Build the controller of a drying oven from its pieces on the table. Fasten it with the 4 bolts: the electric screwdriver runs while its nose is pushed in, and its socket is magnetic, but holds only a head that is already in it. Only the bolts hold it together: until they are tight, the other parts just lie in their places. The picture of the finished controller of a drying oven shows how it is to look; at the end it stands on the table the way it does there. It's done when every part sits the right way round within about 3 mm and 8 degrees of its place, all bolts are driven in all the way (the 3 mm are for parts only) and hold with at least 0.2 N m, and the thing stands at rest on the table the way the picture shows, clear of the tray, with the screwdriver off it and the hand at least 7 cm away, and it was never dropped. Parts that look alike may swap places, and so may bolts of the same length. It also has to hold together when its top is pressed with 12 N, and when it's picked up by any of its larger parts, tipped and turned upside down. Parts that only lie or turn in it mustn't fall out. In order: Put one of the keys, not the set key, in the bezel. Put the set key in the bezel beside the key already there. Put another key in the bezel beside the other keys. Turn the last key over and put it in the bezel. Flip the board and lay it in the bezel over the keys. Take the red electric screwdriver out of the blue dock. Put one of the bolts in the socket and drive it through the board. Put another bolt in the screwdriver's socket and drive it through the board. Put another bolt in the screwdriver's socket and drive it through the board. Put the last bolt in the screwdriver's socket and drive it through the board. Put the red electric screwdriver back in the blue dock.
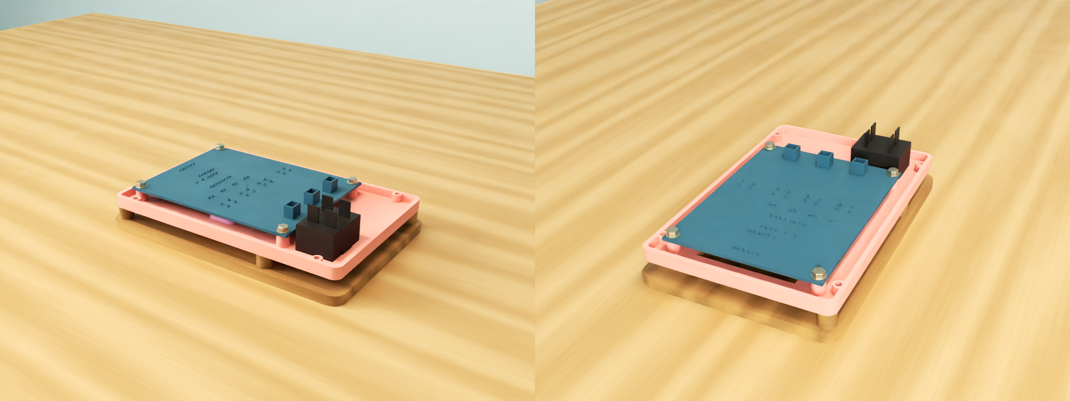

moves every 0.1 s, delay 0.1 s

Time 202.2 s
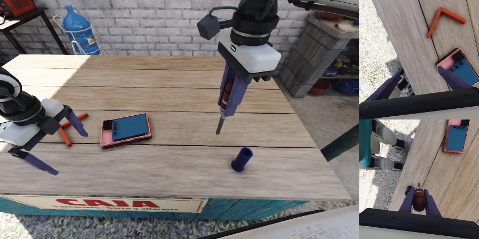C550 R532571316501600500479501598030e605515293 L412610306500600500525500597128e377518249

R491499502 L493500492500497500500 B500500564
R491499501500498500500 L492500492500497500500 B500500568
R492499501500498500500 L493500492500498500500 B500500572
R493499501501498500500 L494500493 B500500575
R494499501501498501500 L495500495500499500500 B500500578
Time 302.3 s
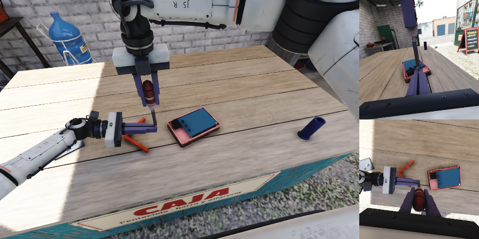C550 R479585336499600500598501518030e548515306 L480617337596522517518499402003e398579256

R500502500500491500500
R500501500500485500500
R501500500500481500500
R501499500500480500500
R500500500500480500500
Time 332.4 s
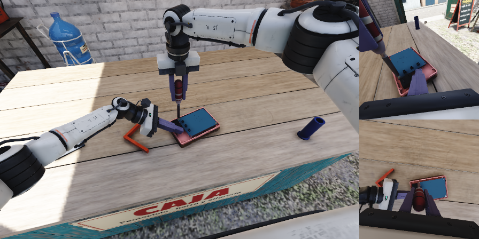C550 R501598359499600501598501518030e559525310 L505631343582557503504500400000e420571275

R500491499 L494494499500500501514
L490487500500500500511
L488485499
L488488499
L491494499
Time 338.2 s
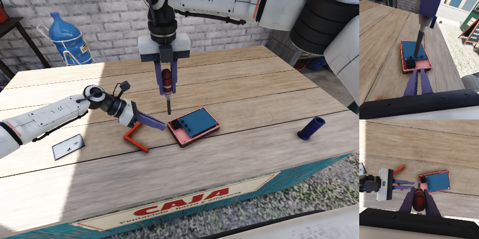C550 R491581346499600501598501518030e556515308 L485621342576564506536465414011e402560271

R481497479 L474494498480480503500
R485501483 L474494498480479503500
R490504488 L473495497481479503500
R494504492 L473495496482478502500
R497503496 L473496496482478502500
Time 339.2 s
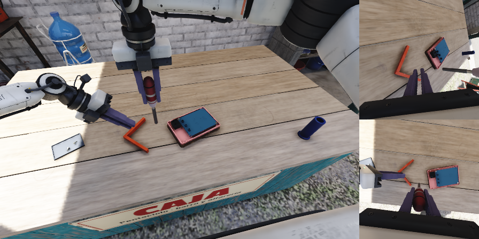C550 R480580335499600501598501518030e551513306 L454616339561578513578438506011e386541263

L473498498485476501500
L473500497485476501500
L472502497486475501500
L471502498487475501500
L471502498487474501500
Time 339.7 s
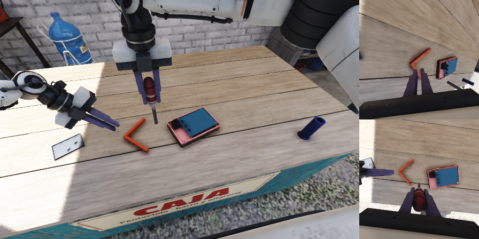C550 R480581335499600501598501518030e551513306 L439616337552584516565449557011e382535258

L472501498487474500500
L472500497488474500500
L471502496489474500500
L472503497489473500500
L473504497489473500500
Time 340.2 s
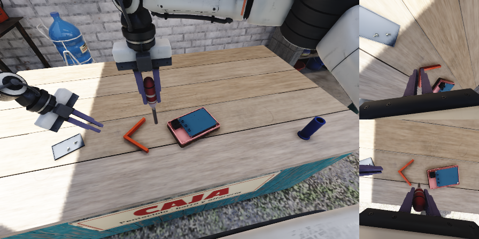C550 R480581335499600501598501518030e551513306 L423617335543588519527467590011e379531254

L473504497490473500500
L472506497491473499500
L472507499492473499500
L472507500492473499500
L474508501493472499500e498502497
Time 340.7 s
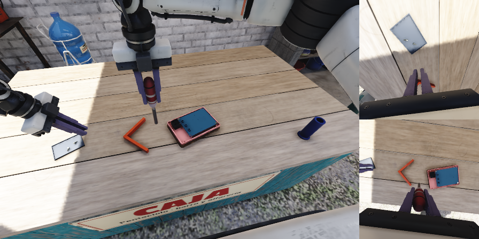C550 R480581335499600501598501518030e551513306 L408620333533592522477485596011e377529251

L476510500493472499500
L479513501494473499500e499505499
L483514502495475499500
L487516501496478498500
L490514502497482499500
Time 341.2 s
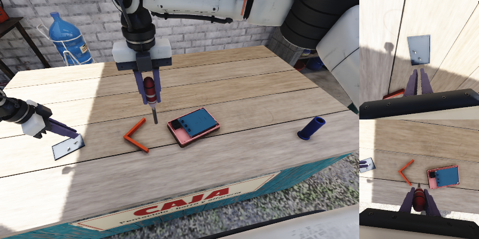C550 R480581335499600501598501518030e551513306 L396626334523594525432497574011e376531250

L493511502498487499500
L497508502499492500500
L499504501500495500500
hold
L500500500500500500500
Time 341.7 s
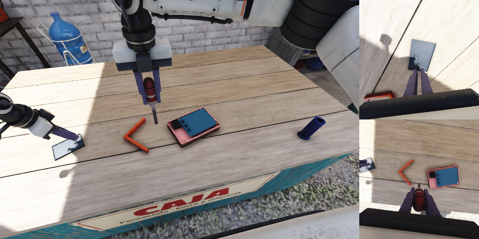C550 R480581335499600501598501518030e551513306 L393632335519595527417500556011e377532252

hold
hold
hold
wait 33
L500499500501500499500
L499498500502500499500
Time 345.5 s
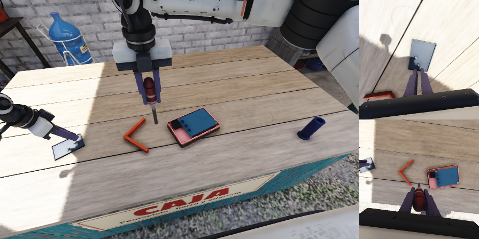C550 R480581335499600501598501518030e551513306 L393632335519595527418500557011e377532252

L499498500504500498500
L500498501505501496500
L501499500505501496500
L501500501505500496500
L500499501505500497500
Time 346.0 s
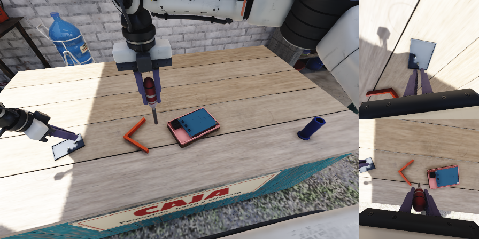C550 R480581335499600501598501518030e551513306 L393631335524591534418501557011e375534248

L499499500504500498500
L500500499502500498500
hold
hold
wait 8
L500502500
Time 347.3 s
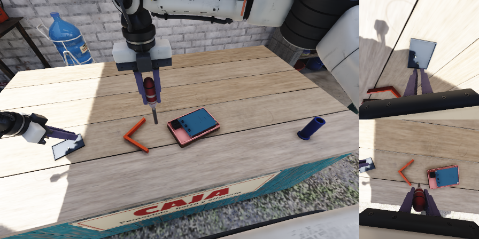C550 R480581335499600501598501518030e551513306 L393631335527588538418501557011e373536244

L500504500
L500507500
L500510500
L500511500
L500509500
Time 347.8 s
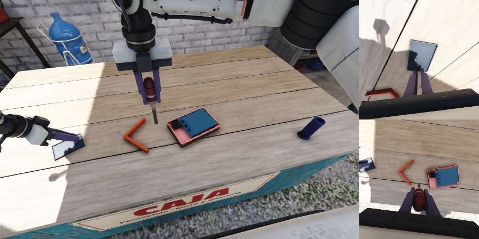C550 R480581335499600501598501518030e551513306 L393634335527588538418501557011e374537245

L500506500
L499504500
L500503500
L500502499
L500501499
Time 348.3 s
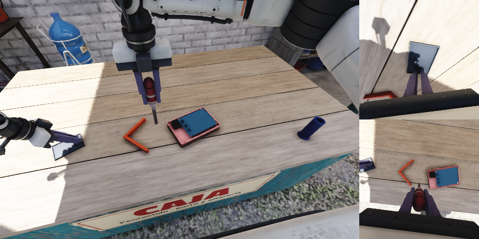C550 R480581335499600501598501518030e551513306 L393637335527588538418501557011e374539246

hold
L500500500500500500496
hold
hold
hold
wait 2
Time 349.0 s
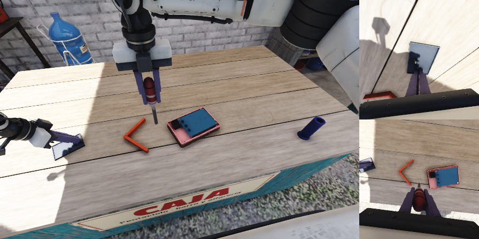C550 R480581335499600501598501518030e551513306 L393637335527588538418501557004e374539246

hold
L500500500497500502500
L500501499493500505500
L499501498489500508500
L498502497486500510500
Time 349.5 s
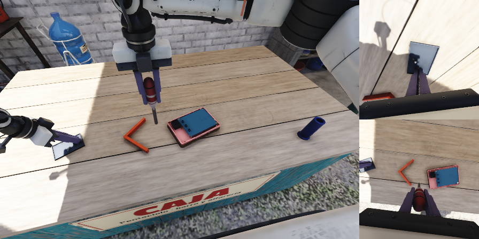C550 R480581335499600501598501518030e551513306 L393638335524591534418501557004e376538249

L497502497485500511500
L497501497485500511500e521501527
Re499501500 L497501497486500510500
L499501498487500509500e522505524
L500501500492500506500
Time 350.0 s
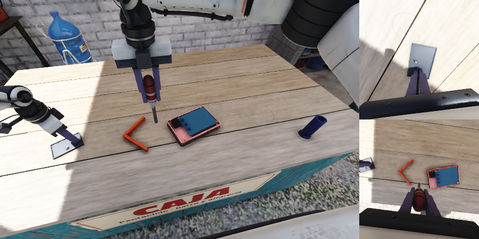C550 R480579335499600501598501518030e551513306 L392636333506600507418500557004e386533263

L500503499496500503500
hold
hold
L500500500500500500495
hold
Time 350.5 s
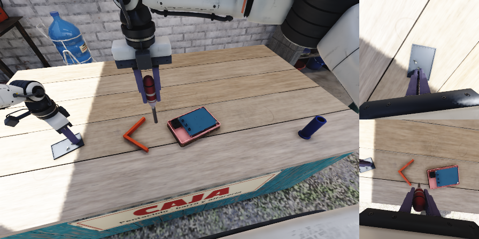C550 R480579335499600501598501518030e551513306 L392637333500600500418500557004e391535268

hold
hold
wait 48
L500499500
L501497500
L501494499500501499500e496500496
